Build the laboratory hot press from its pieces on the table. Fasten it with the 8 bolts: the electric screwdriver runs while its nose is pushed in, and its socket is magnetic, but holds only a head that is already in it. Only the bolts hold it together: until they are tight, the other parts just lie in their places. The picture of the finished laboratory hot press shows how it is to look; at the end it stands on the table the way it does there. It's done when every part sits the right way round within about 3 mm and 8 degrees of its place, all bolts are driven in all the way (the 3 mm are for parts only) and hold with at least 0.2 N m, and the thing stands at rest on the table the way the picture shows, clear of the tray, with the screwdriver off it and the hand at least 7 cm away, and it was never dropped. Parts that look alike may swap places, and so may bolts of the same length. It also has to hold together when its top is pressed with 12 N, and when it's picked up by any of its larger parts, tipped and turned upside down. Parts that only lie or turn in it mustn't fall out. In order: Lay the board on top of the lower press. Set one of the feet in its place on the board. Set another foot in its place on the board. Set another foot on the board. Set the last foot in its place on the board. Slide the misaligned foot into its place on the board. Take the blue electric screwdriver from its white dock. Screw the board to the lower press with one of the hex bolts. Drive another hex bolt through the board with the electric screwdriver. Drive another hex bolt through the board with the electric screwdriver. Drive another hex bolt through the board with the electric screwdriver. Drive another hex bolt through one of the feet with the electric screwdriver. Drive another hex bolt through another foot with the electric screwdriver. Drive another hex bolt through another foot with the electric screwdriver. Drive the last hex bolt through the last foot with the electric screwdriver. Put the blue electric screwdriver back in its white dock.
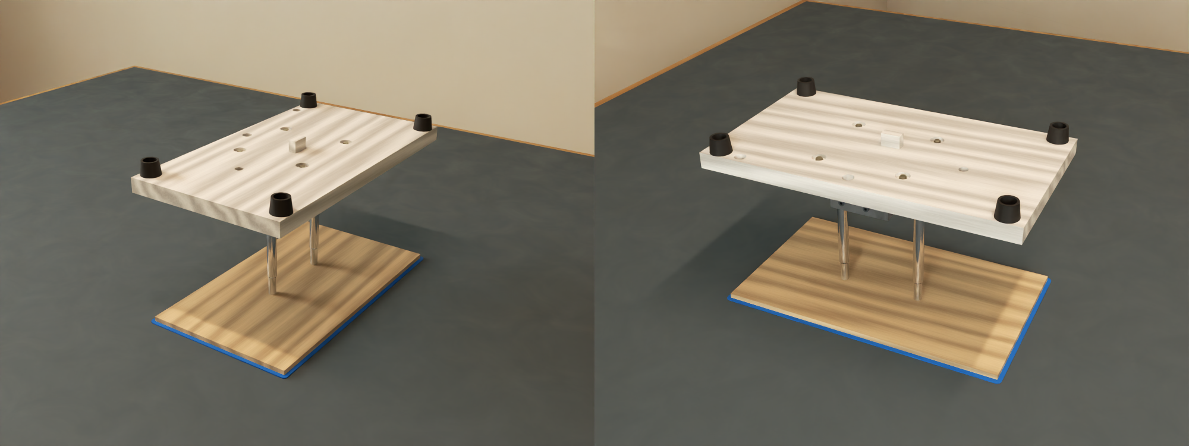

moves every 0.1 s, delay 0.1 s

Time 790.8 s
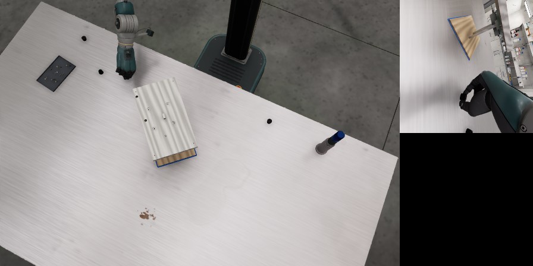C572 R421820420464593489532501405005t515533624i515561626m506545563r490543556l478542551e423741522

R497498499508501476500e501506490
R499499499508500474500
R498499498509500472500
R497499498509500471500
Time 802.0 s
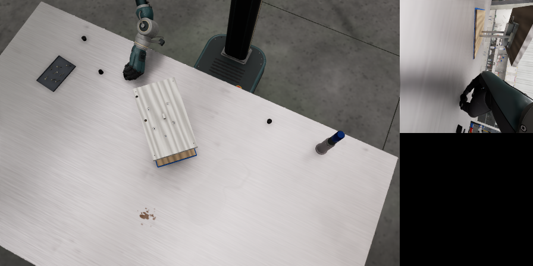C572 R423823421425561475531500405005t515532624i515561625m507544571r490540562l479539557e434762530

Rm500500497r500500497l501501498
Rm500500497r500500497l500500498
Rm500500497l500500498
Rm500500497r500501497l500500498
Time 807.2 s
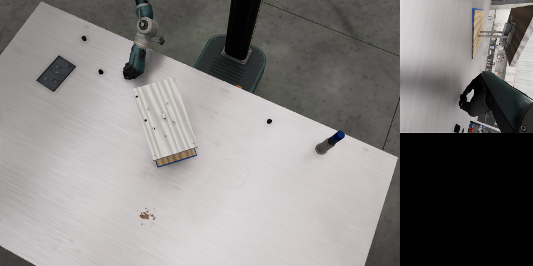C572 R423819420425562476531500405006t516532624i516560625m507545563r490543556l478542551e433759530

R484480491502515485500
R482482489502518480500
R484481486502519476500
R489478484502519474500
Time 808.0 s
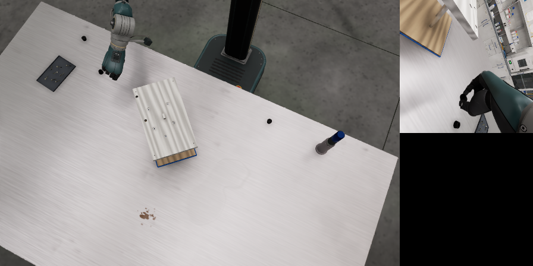C572 R416802410475597504485500401005t516533625i516560625m507545563r490543556l478542551e428754513

R518460477497507472500
R519459477497505473500
R520458478496504475500
R520458478495502476500
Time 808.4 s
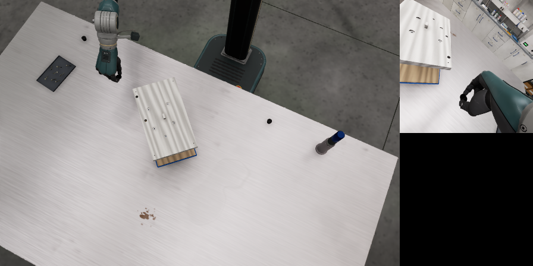C572 R425786400515599501476504403005t516533625i516560625m507545563r490543556l478542551e428753503

R522468477494501475500
R523481476493500473500
R521499478493499474500i501492498
R518512482493498478500
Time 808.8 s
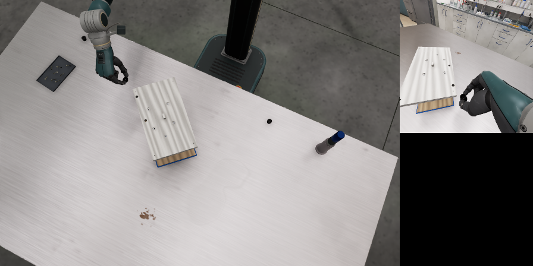C572 R435774389550586492477504403005t516533625i516560625m507545563r490543556l478542551e431757494

R514518488494498484500
R510515492495499488500
R506509496497499493500t500508497
hold
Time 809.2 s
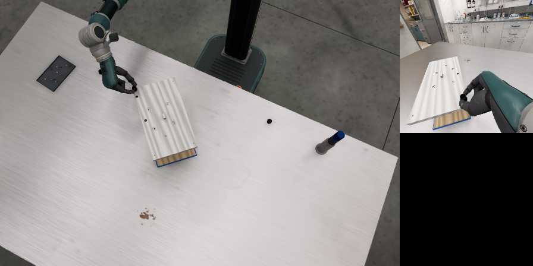C572 R440780384568572487480502402005t516533625i515561625m507545562r490543556l478542551e436763491

hold
hold
hold
hold
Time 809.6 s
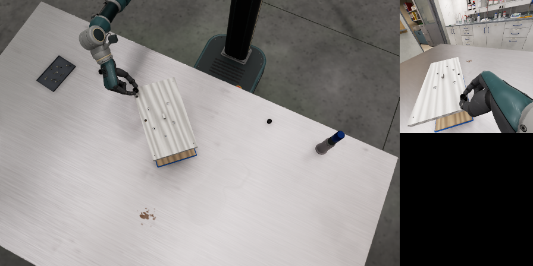C572 R440780384569572487480501402005t515533624i515561625m507545562r490543556l478542551e436763491

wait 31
Rt501507498
hold
hold
hold
hold
hold
hold
hold
hold
hold
hold
hold
hold
hold
hold
hold
hold
hold
hold
hold
hold
hold
hold
hold
hold
R501501502499500500500t500507498
R500505503498500500500i501491497
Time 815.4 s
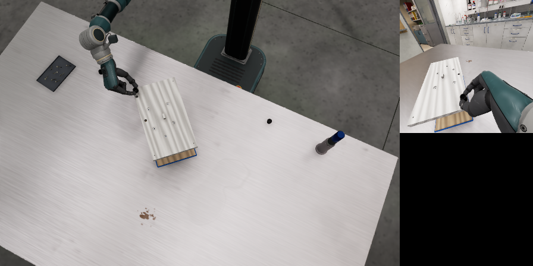C572 R440780384569572487480501402005t515533624i515561625m507545562r490543556l478542551e436763491

R500506503497500500500
R500505502
R500503501t501508498
Ri501492498
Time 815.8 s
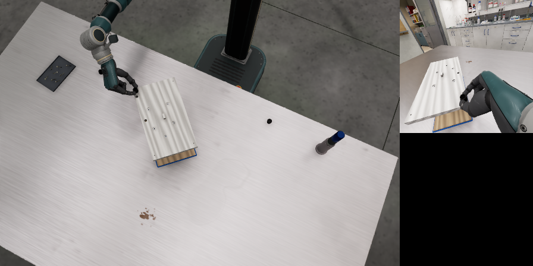C572 R440783385569571485480498402005t515532624i516560625m507545562r490543556l478542551e437765493

hold
hold
hold
hold
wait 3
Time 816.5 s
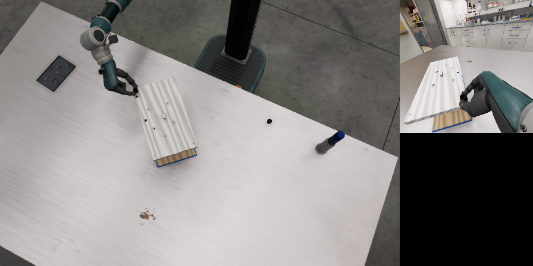C572 R440783385569571485480498402005t515533624i515560625m507545562r490543556l478542551e437765492

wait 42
R502500500
R502501499499500500500
hold
R502501500t501507498
Rt501503499i501497499
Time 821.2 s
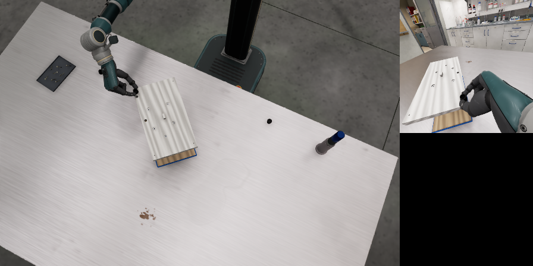C572 R440783384569571484480497402005t515532624i515560625m507545562r490543556l478542551e437765492

Rt499500500i500501500
Rt500499500
Rt499498500i499501500
Rt499497500i499502500
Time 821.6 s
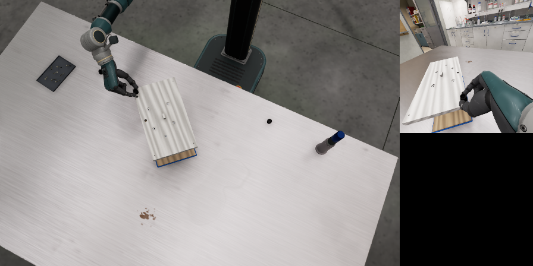C572 R440784384569571484480497402007t516532624i515563626m507545562r490543556l478542551e437765492

Rt499495500i500504500
Rt499493500i500505499m500499505r500498504l500499501
Rt499493501m500499506r500499505l500499504
Ri500502500r500499505l500499505
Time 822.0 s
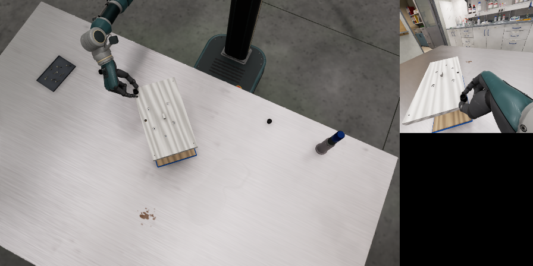C572 R440784384569571485481498402015t515526624i515567625m507544566r490542559l478541552e437765492

R501499501t500500501m499500506r500499506l500499505
Rt500502500m499500505l500499504
Ri500499500m499499505r500499504l500499503
Rr500499502l500499502
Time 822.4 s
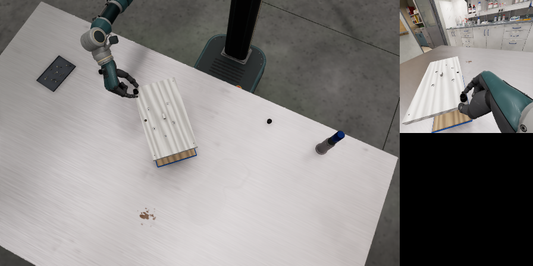C572 R440784384569571484481497402014t515526625i515568626m506543573r490540565l479539559e437765492

Rm500500502
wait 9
R500496501t500495500i500505500
R498491502
R496485502
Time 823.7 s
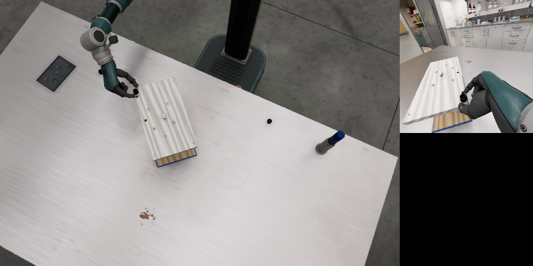C572 R439782384569571484480497402019t515523625i515571626m506544574r490540566l478539559e436765492

R494482503
R494482503
R495485502
R498490501
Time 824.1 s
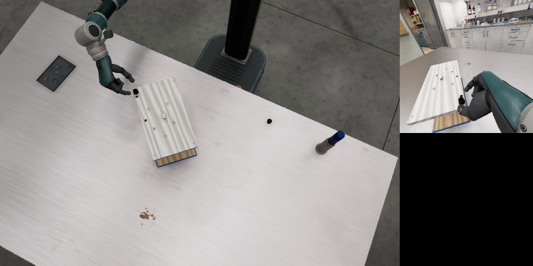C572 R436776385569571484480497402022t515521625i515572626m506544574r490540566l478539559e435762492

hold
hold
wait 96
R498497503500500502500
R492495507500500505500
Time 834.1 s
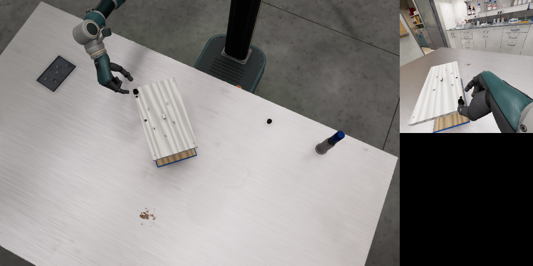C572 R436775385569571485480497402022t515521625i515572626m506544574r490540566l478539559e434761492

R486498513499500508500
R481508518499499510500
R478519522500498512500
R476527524500498514500
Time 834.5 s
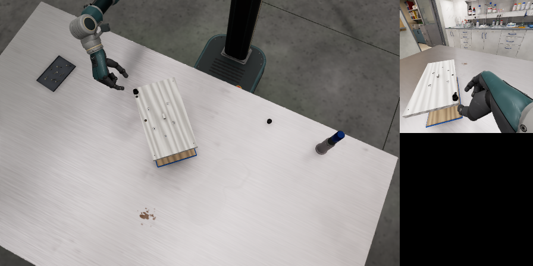C572 R429777391560579484482494402022t515521625i515572626m506544574r490540566l478539559e432760498

R476531525500498515500e496499522
R476533526501497515500
R476532527502497515500
R475531528502496515500
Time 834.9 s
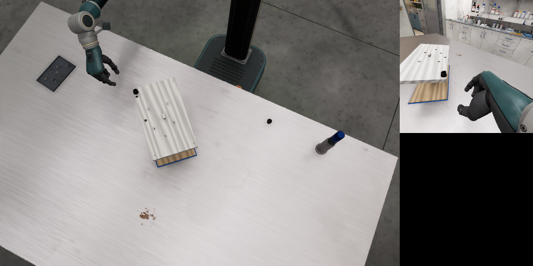C572 R418790402543589487487492401022t515521625i515572626m506544574r490540566l478539559e431760507

R475528529502495515500
R476527530502495516500
R477526530503495516500
R477526530504494515500
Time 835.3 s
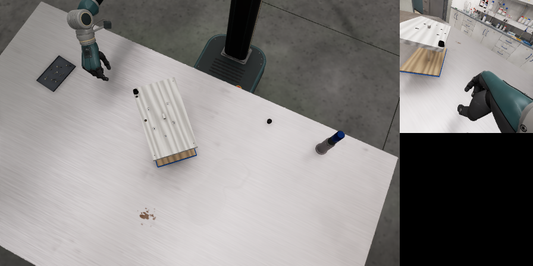C572 R406803414523597492495493400022t515521625i515572626m506544574r490540566l478539559e431759516

R479523527504494514500
R483519525503495512500
R487514520502496510500
R490509515502497507500
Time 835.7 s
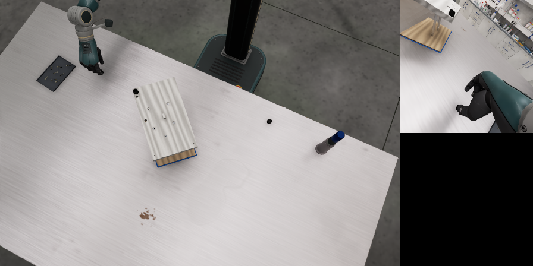C572 R397812425505600498504498400022t515521625i515572626m506544574r490540566l478539559e431758522

R495505509502498504500
hold
R501499502500500501500
hold
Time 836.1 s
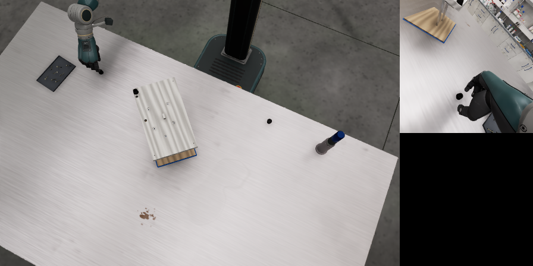C572 R394814428500600500507500400022t515521625i515572626m506544574r490540566l478539559e431758523

hold
hold
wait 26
R501502497
R501507493
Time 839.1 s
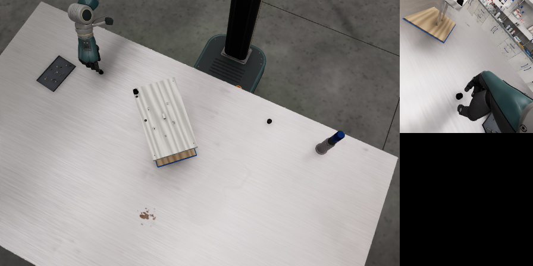C572 R394814428499600500506500400022t515521625i515572626m506544574r490540566l478539559e431758523

R501510491
R502510492500500500500
R501509495
R501509498
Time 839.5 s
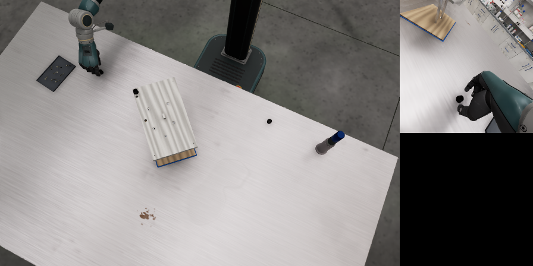C572 R394819425500600500506500400022t515521625i515572626m506544574r490540566l478539559e432761518

R500508500
R501507501t500503500i500499500
R501505501t500507500i500495500
hold
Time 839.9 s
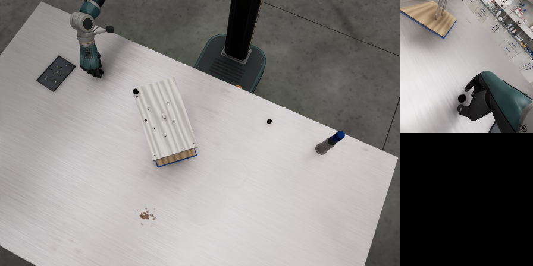C572 R394822425500600500506500400019t515524625i515571626m506544574r490540566l478539559e432762517

Rt500506500i500495500
Rt500505500i500495500
Rt500504500i500495500
Rt500504500i500494500
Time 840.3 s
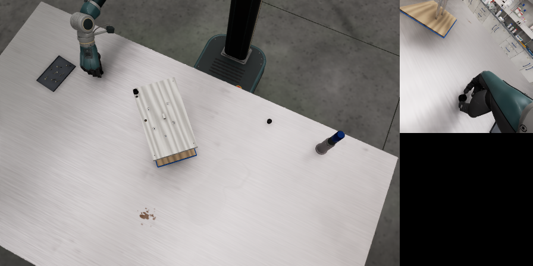C572 R394822425500600500506500400009t515531625i516565626m506544574r490540566l478539559e432762517

Rt500505500i500494500
Rt500505500i500494500
Rt500502499i500497499
Rt500506498i501493498m500500498r500500499l500500499
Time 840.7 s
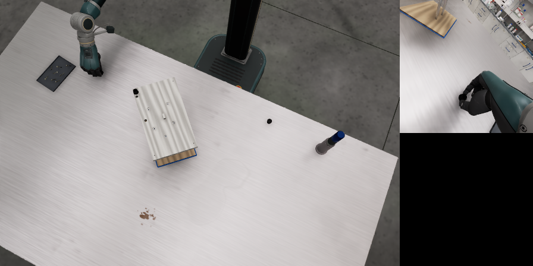C572 R394822425500600500506500400005t515533625i515562626m506544574r490540566l478539559e432762517

Rt501509497i502490497m500500497r500500497l501500497
hold
Rt501510497m500500497r500500497
Ri501491497m500500497r500500497l501501498
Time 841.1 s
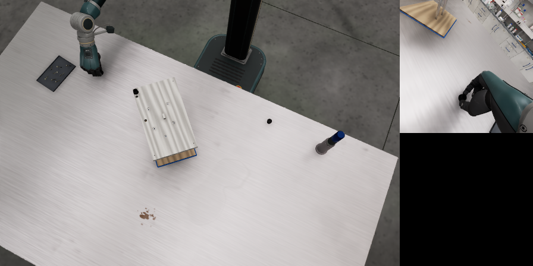C572 R394822425500600500506500400004t515533624i516561626m506544571r490540563l479539556e432762517

Rm500500497l500501498
Rm500500497r500500497l500500498
Rm500500497r500500497l500500498
Rm500500497l500500498
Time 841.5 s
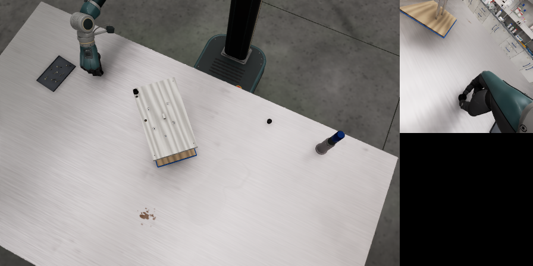C572 R394822425500600500506500400004t515533624i516561626m506544568r490540559l479539554e432762517

Rm500500497r500501498l500501498
Rm500500497r500501498
Rm500500497l500501499
Rm500501498r500501499l500501499
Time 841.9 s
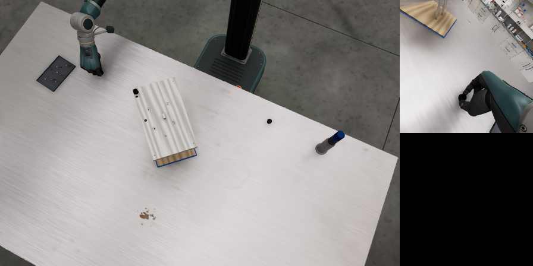C572 R394822425500600500506500400004t515533624i516561626m506544564r490541557l479541552e432762517

hold
Rr500501499l500501499
Rr499501499
hold
Rr499501499
hold
Rr500501500
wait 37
R502498500
R502491500
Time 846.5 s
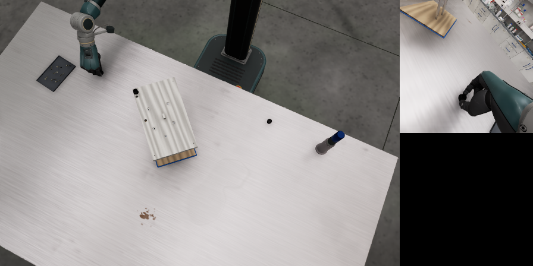C572 R394822425500600500506500400005t515533624i516561626m506545563r490543556l478542551e432762517

R502484500
R505478495500501499500
R512476489500501497500
R518473480500501496500
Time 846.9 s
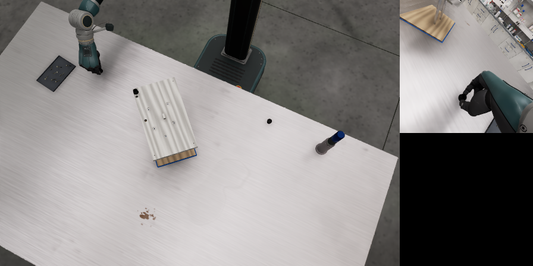C572 R396814422502600500505500400005t515533624i516561626m506545563r490543556l478542551e431760517

R523470475501501495500
R527467471501501495500e496495479
R530467470500500495500
R529466469500500495500
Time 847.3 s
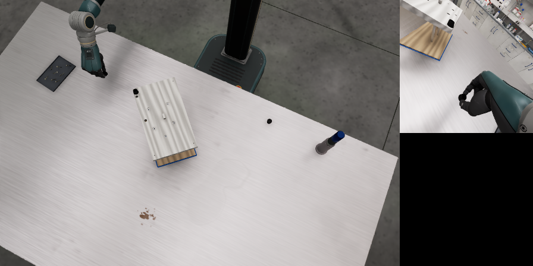C572 R406802411509600501504500400005t515533624i516561626m506545563r490543556l478542551e430758510

R528465469500500495500
R528465471501500496500
R528466473501500496500
R527465474501500497500
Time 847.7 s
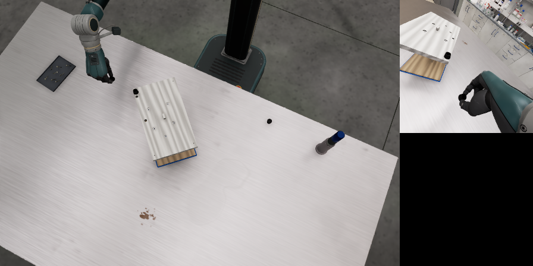C572 R418788398515599502504501400004t515533624i516561626m506545563r490543556l478542551e430756498

R527465474500500497500
R529466472500500497500
R530470471501499498500
R533477468501499498500
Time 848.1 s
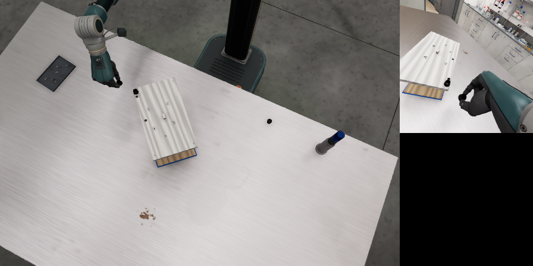C572 R429774387519598503505502400004t515533624i516561626m506545563r490543556l478542551e432753485

R535483466
R537489465501499499500
R538493465
R539497465501499500500
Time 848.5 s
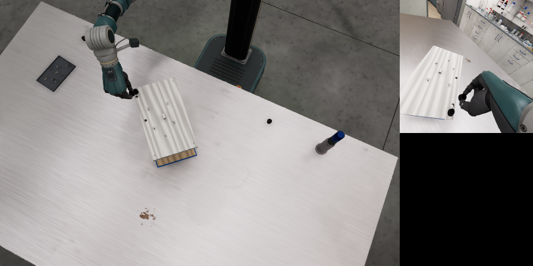C572 R443769372521598505506504400004t515533624i516561626m506545563r490543556l478542551e438750470

R540499466
R541499468500499502500e521491469
R542499469500499503500
R543498469500500504500
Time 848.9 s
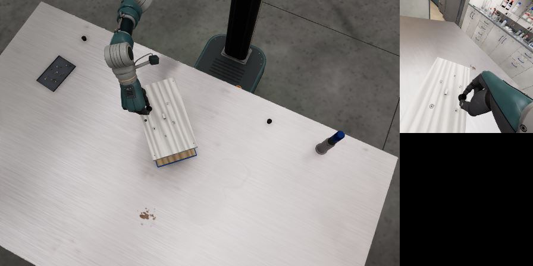C572 R460769358519598506508505400004t515533624i516561626m506545563r490543556l478542551e447747457

R545500470499500504500
R545501471498500505500
R545503473498500506500
R543509474498500507500
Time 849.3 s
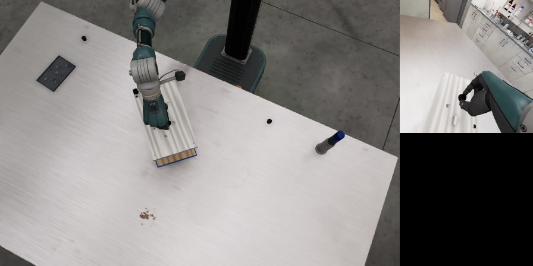C572 R477770345512599505507504400004t515533624i516561626m506545563r490543556l478542551e459744445

R539515476497500507500
R534517480497501507500
R530516485497501506500
R524513490497501505500
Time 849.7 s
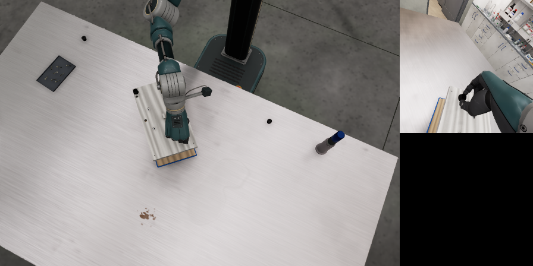C572 R491776336503600502506502400004t515533624i516561626m506545563r490543556l478542551e471744438

R517510494
R509505497499500502500
R504501499499500501500
hold
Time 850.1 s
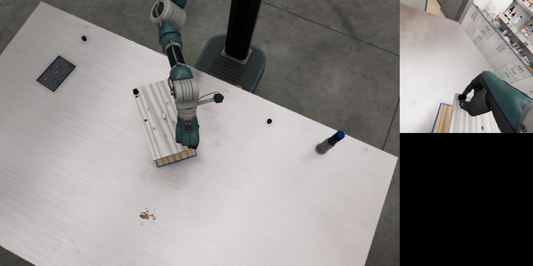C572 R496779333499600500506500400004t515533624i516561626m506545563r490543556l478542551e474744437

R500499502
hold
hold
Rt502509498
hold
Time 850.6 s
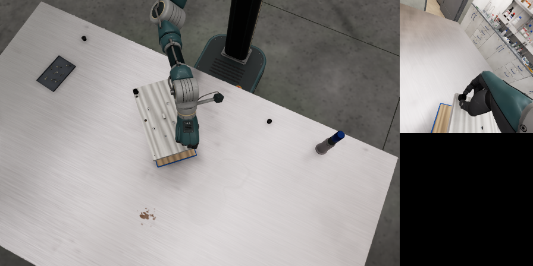C572 R495779334499600500506500400004t515533624i516561626m506545563r490543556l478542551e474744437

hold
hold
Rt500509497
hold
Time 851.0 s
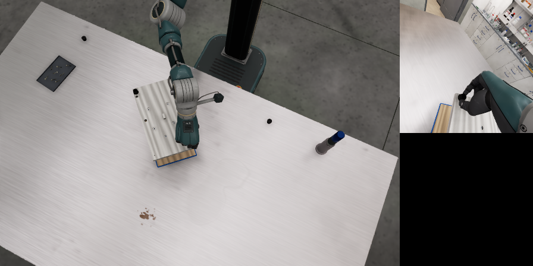C572 R495779334499600500506500400004t516533625i516560626m506545563r490543556l478542551e474744437

hold
hold
hold
hold
